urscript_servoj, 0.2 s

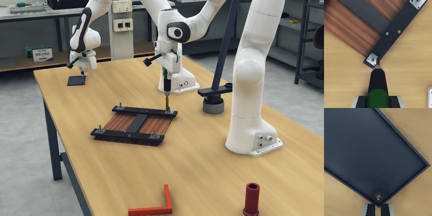R joints -22 34 -19 126 26 25 91, 452 -736 29, 0 0 -100, 46 -89 0, 7. L joints 34 -12 34 153 9 37 60, 225 -22 201, 3 -1 -100, 0 -100 1, 30. Camera 908 1616 789, -34 -86 -39, -93 38 -1
servoj([-0.3794, 0.5874, -0.3366, 2.1920, 0.4529, 0.4285, 1.5911]) # right
rq_move(231) # right
servoj([0.5980, -0.2145, 0.5919, 2.6631, 0.1599, 0.6443, 1.0532]) # left
rq_move(160) # left

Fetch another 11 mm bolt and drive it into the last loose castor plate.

servoj([-0.3875, 0.6007, -0.3285, 2.1850, 0.4589, 0.4212, 1.5828]) # right
rq_move(227) # right
servoj([0.5970, -0.2049, 0.5936, 2.6711, 0.1590, 0.6268, 1.0540]) # left
rq_move(254) # left
